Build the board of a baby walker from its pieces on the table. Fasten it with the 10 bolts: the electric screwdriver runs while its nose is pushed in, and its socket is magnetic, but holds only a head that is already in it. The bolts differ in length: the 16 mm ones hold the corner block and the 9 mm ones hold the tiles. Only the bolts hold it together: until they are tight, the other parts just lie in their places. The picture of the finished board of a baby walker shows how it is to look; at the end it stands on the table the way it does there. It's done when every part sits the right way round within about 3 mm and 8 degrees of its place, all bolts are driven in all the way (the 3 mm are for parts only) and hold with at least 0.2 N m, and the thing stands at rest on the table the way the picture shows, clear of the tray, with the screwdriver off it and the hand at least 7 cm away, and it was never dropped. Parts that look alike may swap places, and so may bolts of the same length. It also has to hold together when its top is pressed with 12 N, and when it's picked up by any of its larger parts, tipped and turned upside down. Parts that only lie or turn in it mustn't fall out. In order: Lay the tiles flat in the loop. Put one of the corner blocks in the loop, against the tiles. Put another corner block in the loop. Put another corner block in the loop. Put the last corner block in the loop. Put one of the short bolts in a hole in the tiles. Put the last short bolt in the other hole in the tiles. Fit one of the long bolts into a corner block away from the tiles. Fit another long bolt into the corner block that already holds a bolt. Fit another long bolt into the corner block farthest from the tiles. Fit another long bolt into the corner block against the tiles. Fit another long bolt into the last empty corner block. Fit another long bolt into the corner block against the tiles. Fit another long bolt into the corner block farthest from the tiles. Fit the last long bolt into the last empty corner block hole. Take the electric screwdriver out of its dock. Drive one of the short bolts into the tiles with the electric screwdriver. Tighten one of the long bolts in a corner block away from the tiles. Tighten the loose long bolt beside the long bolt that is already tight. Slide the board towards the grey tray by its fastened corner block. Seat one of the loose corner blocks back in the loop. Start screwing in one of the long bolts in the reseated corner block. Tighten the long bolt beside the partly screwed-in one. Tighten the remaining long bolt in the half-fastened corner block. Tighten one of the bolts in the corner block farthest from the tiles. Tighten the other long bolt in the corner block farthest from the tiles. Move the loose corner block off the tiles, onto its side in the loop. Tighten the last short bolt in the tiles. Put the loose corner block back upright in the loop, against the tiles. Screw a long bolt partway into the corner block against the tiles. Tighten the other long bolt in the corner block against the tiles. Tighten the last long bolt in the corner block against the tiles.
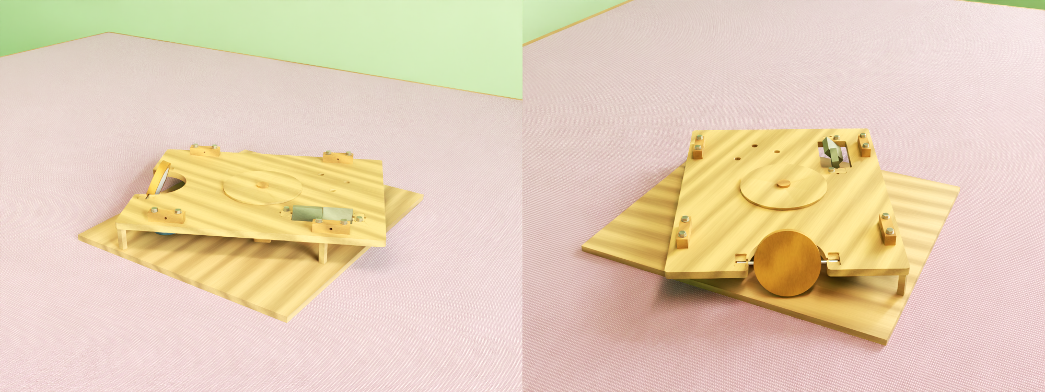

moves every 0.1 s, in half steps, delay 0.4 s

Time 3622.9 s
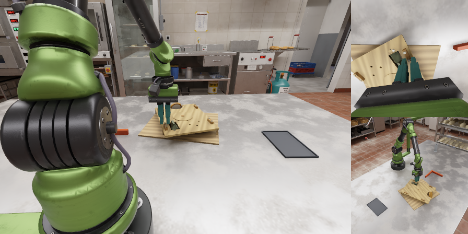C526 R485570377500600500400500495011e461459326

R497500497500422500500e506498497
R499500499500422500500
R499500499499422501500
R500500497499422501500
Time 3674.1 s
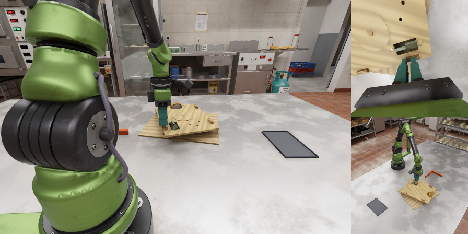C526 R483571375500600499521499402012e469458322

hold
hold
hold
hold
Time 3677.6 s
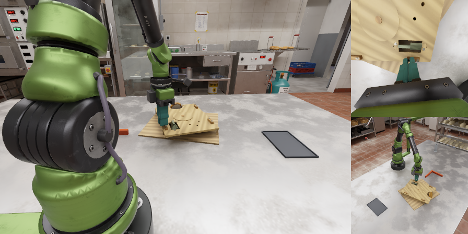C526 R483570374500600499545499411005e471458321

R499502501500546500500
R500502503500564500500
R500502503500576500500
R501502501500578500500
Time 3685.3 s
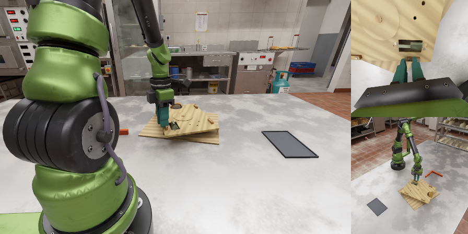C526 R483571374500600500545500411017e471458321

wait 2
R500500500500500500503
hold
R500500500500500500497
hold
R500500500500500500497
R500500500500500500497
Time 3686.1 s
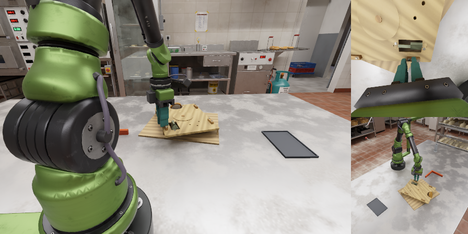C526 R483571374500600500545500411014e471458321

hold
hold
R500500500500500500508
R501500501500500500497
hold
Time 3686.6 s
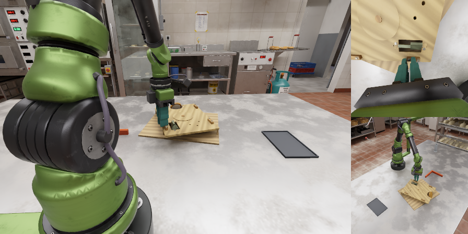C526 R483571374500600500545500411011e471458321

hold
hold
hold
hold
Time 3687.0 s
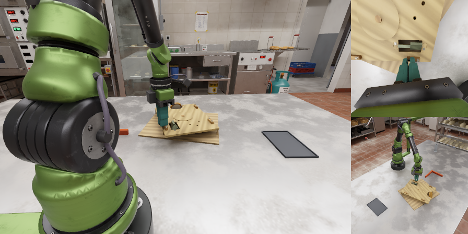C526 R483571374500600499545499411007e471458321

R500500503500514500500
R500500503500530500500
R502500504501550499500
R502500504501568499500
R502500504501578499500
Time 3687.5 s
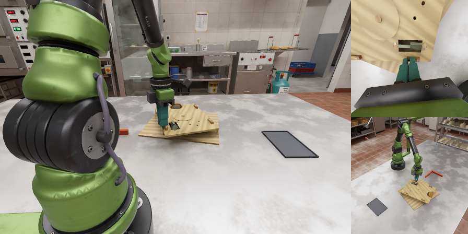C526 R483571374500600499545499411006e471458321

R503500503500580500500
R504500504500580500500e482502508
R504500504500578500500
R504500504500578497500
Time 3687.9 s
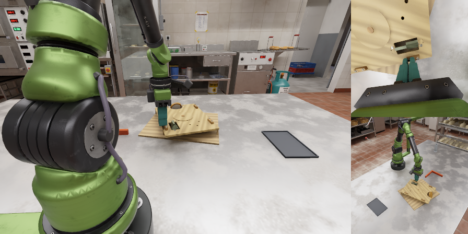C526 R483571375500600499513499401006e470458322

R504500504500578497500
R503500503500578500500
R503500503500578500500
R503500503500580500500
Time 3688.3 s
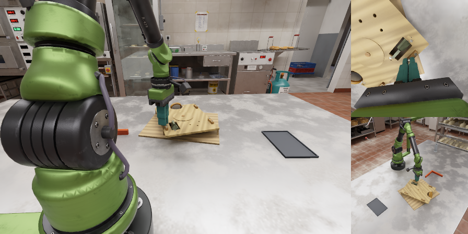C526 R483571376499600500456500410006e467458323

R503500503499578499500
R501500501500578500500
R501500501501578499500
R500500500500578500500
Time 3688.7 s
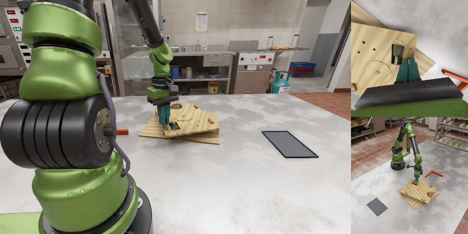C526 R484571376500600500414500449006e464459325

R500500500500578500500
R501500499500580500500
R503500497500580500500e478504507
R503500497501578501500
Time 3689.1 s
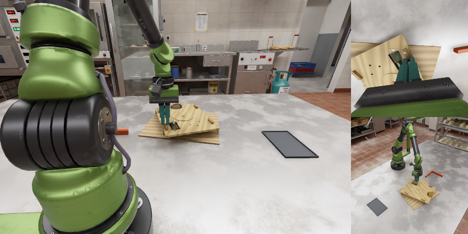C526 R485571377501600500400501504006e461459326

R501500496501578501500
R500500497500578500500
R500500497500578500500
R500500497500578500500
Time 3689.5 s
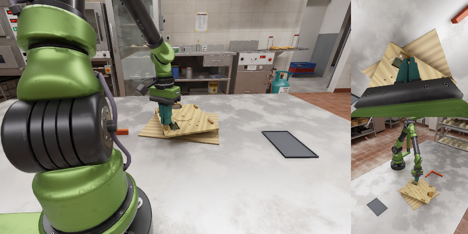C526 R486571376501600499419501559006e457460327

R500500494500578500500
R500500497500566500500
R500500497500548500505
R499500499500528500500
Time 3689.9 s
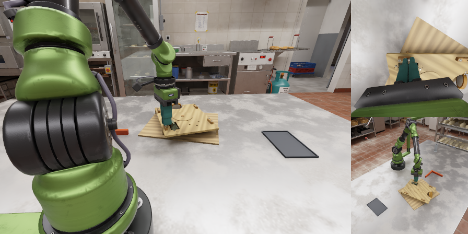C526 R486571376501600500464501593006e453461328

hold
hold
hold
R501500501500486500500
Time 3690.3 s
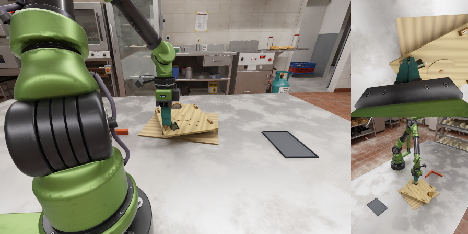C526 R486571375501600499511501599006e449463329

R501500501500470500500
R502498504500450500500e511496497
R499500504500432500500
R499500504500422500500
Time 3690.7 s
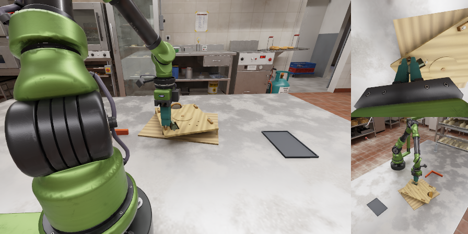C526 R486571375500600499516501599011e449463329

R500500503500422500500
R500500503500422500500
R497500503499422501500
R497500503499422501500
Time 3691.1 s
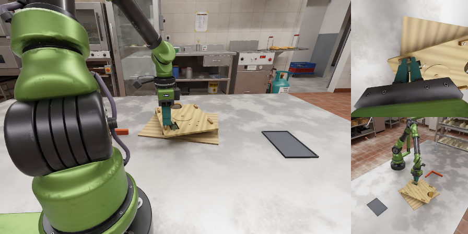C526 R486571375501600499482501598011e452462329

R497498503500422500500
R497498503500422500500
R496500502500422500500
R496500502500422500500
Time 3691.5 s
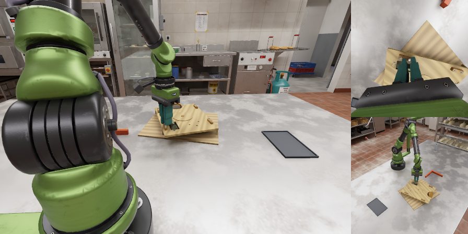C526 R486571376501600499431501572011e456461327

R496500499500422500500
R497500497499422501500
R497500497499422501500
R496500499500422500500
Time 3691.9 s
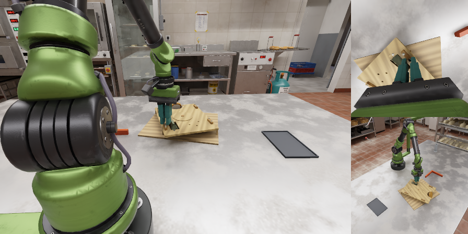C526 R485571377501600500403501522011e460460326

R496500499500422500500
R497500497500422500500
R497500497500422500500
R497502497500422500500e506498497
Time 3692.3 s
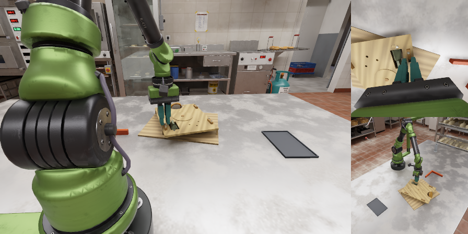C526 R484571376500600499406500465011e464459325

R498502496500420500500
R497500494499420501500
R498498496500422500500
R500500497500422500500
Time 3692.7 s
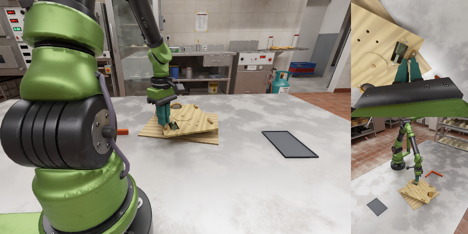C526 R484571376500600500440500420011e467458323

R501500496500424500500
R501500496500436500500
R501500499500450500500
R500500500500472500500
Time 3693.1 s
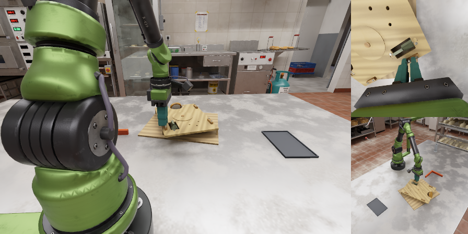C526 R483571375500600500487500401011e469458322

R500500500500490500500
hold
hold
hold
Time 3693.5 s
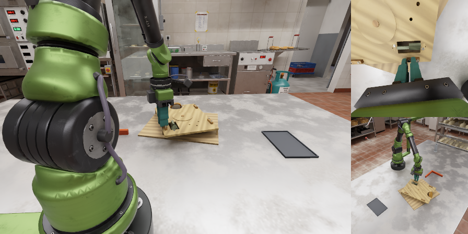C526 R483571374500600500541500409011e471458321

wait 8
R500500500500500500497
hold
hold
hold
R500500500500500500497
hold
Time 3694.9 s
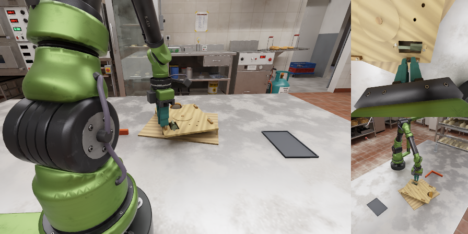C526 R483571374500600500545500411011e471458321

R500500500500504500500
R500500500500518500508
R499500501500538500500
R500500503500558500500
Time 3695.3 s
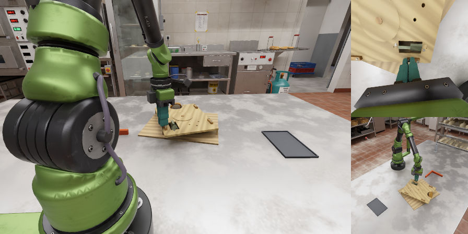C526 R483571374500600500545500411006e471458321

R499500504500572500500
R499500504500578500500
R500500506500578500500
R502500504500578500500
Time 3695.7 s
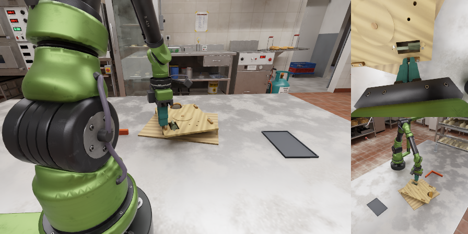C526 R483571375500600500527500404006e471458322

R502500504500578500500
R502500504500578500500
R504500504501578499500
R504498504501578499500
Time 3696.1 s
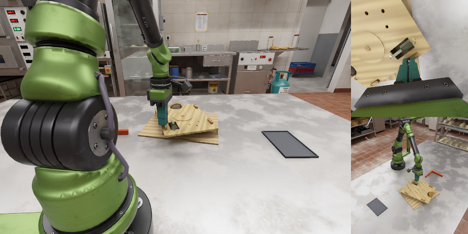C526 R483571375500600499471499404006e468458323

R506498503501578499500e479502505
R506498503501578499500
R504500501500578500500
R506498500500580500500
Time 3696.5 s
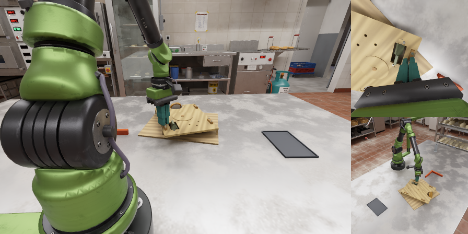C526 R484571376500600499428500430006e466459324

R506498500500580500500
R506498500501578499500
R504498501501578499500
R506498500500578500500
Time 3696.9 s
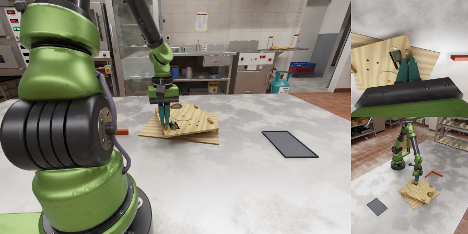C526 R485571376500600499402500481006e462459325

R504498498500578500500
R503500497501578499500
R503502497501578499500
R501500496500578500500
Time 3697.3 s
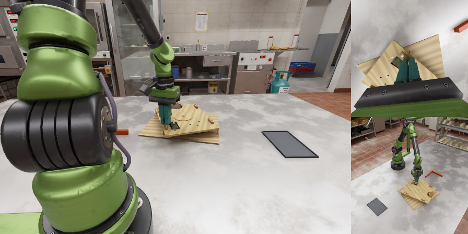C526 R486571376501600499411501545006e459460326

R501500496500578500500e475508507
R500500494500578500500
R500500494500574500500
R500500497500560500500
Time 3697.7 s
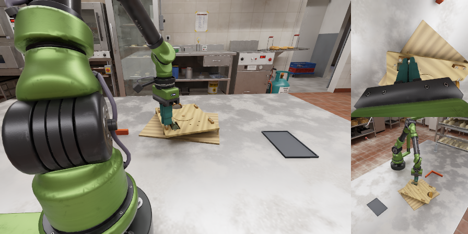C526 R486571376501600500450500587006e456461327

R500500497500540500514
R500500500500520500505
R500500500
hold
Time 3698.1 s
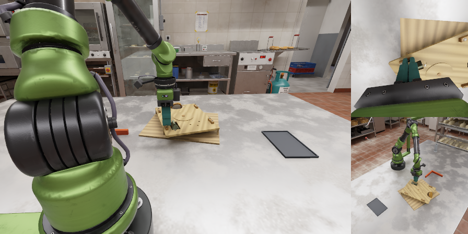C526 R487571375501600500503500600006e451462329

hold
hold
R500500500500494500500
R500500500500480500500
